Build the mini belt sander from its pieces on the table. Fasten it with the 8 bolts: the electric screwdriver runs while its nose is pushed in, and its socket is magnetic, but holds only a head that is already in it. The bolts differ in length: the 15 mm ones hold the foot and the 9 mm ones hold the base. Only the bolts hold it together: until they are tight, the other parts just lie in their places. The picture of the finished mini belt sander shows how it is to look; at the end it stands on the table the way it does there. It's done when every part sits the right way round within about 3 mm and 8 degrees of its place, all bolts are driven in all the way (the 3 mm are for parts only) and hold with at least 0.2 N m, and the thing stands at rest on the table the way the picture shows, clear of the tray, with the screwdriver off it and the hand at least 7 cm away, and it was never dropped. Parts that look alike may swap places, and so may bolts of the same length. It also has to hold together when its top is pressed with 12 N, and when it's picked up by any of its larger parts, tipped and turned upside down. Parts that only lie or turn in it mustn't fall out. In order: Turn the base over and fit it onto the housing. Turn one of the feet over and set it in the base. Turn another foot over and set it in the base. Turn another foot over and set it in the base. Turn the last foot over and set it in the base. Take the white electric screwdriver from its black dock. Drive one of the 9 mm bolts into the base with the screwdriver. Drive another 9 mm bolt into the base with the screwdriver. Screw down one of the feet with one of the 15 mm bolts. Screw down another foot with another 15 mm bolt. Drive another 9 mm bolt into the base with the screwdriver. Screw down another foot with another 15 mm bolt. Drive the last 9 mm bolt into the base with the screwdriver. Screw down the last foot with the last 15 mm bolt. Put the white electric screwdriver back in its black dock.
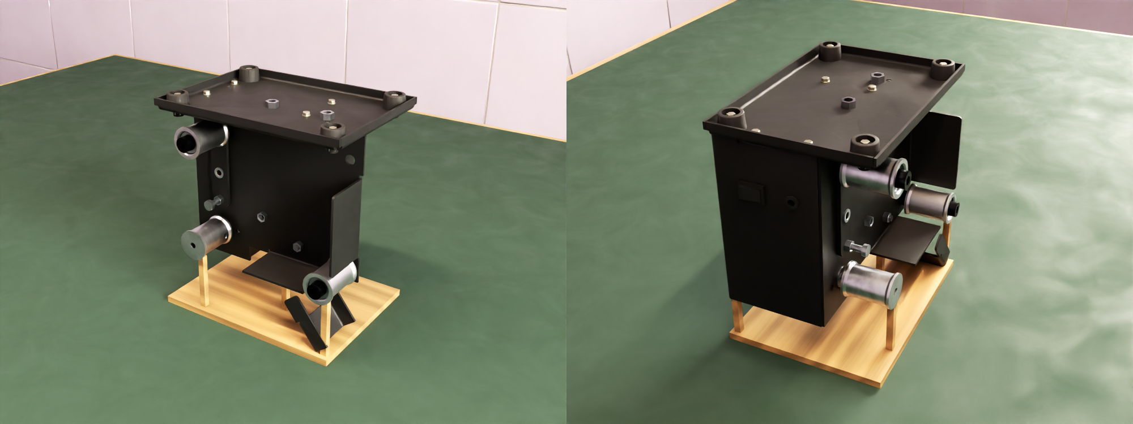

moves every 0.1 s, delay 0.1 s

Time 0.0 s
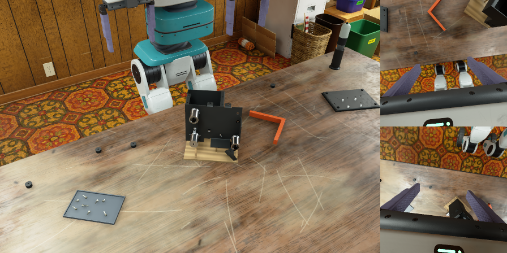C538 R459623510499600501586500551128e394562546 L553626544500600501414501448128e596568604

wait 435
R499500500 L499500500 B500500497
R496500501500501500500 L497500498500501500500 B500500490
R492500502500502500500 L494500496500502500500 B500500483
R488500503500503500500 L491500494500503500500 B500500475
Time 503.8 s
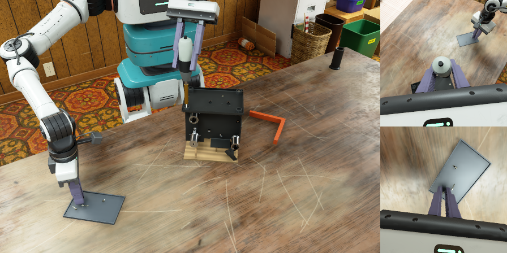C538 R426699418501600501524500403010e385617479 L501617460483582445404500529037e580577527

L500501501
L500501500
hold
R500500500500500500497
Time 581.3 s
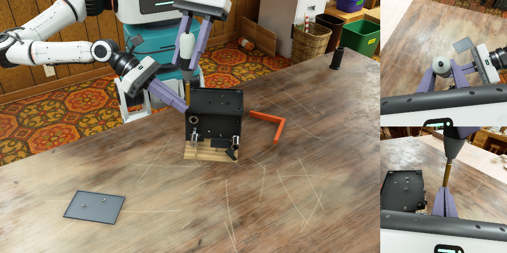C538 R503640448582546465461500408002e374615486 L501606444471581449413500550037e574577524

L500500500
hold
hold
hold
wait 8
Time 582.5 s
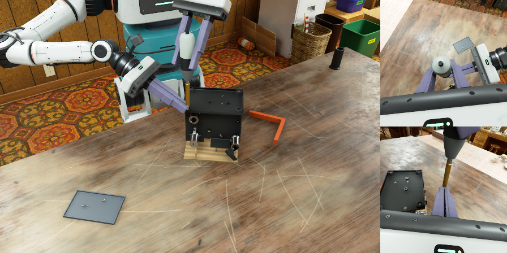C538 R503640448581547465461500408002e375615486 L501606444471581449413500550037e574577524

hold
hold
hold
hold
hold
hold
hold
hold
hold
hold
hold
R500499501499500499500
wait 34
R500499500500500500515
R500499500500500500510
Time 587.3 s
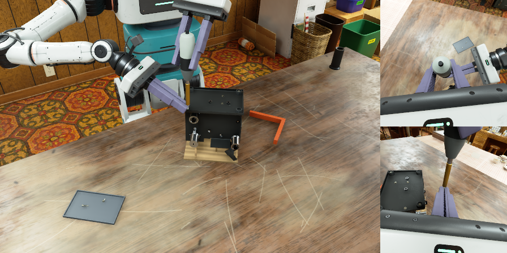C538 R503640448582546465461500408002e374615486 L501606444471582450413500550037e574577524

hold
hold
hold
hold
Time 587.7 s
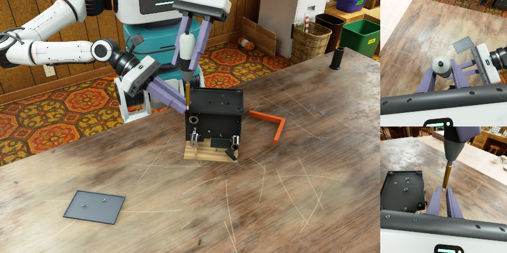C538 R503640448582546465461500408012e375615486 L501606444471581450413500550037e574577524

hold
R498500501
R496499501
R493499502501501500500
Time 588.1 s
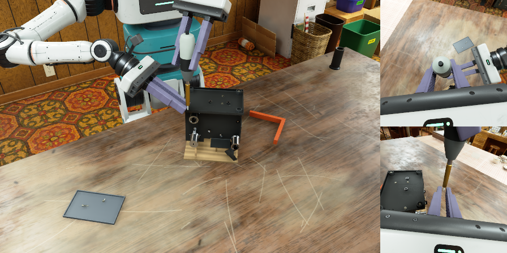C538 R502640448582546465461500408012e374615486 L501606444471581450413500550037e574577524

R490499501502503501500 L500499502
R485503499504505502500 L500499506
R482507496506507503500 L501500511
R480513492508510504500 L501501517
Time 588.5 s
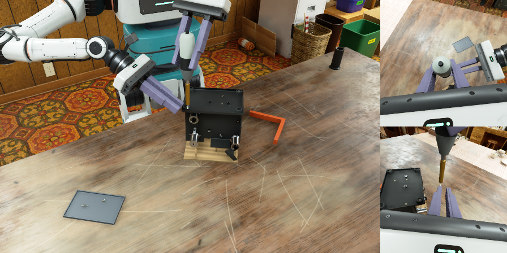C538 R496641448578550462454504411012e370613489 L501606446471581449413500550037e576577525

R480518489510512505500 L501503523
R479521487511513506500 L501504529
R479522487512514506500 L502503532
R479523487512514506500 L502503533
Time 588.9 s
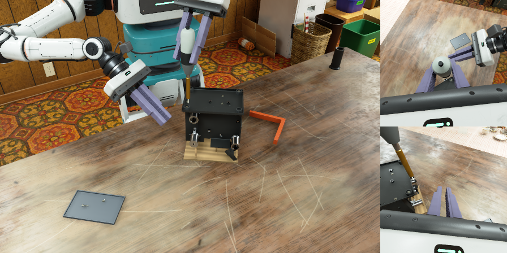C538 R488649443567561458439512421012e370613490 L501608456471581449413500549037e581578528

R478523488512514506500 L502504533e513496512
R477522488511514506500 L501504533
R478521488511514506500 L501504532
R478521488512514506500 L502505531
